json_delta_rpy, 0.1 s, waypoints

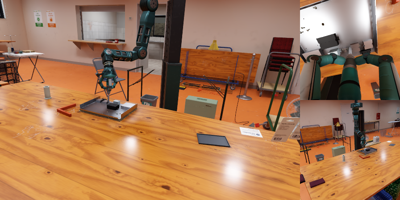R 356 228 115, 4 -1 -100, 27 -96 2, 24, tips 0 -21 134, 18 10 134, -17 10 133. Base. Camera 231 1474 494, -12 -93 -34, -99 11 5

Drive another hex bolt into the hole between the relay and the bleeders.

{"arm": {"position": {"x": -3.7, "y": 1.8, "z": -6.3}, "rotation": {"roll": -0.6, "pitch": -0.5, "yaw": 0.0}, "grip": 0.06, "thumb": {"thumb_x": 0.0, "thumb_y": 11.1, "thumb_z": -7.9}, "index": {"index_x": -13.0, "index_y": -10.0, "index_z": -10.9}, "middle": {"middle_x": 14.9, "middle_y": -9.9, "middle_z": -11.6}}, "base": {"forward": 0.0, "left": 0.0, "turn_left": 0.1}}
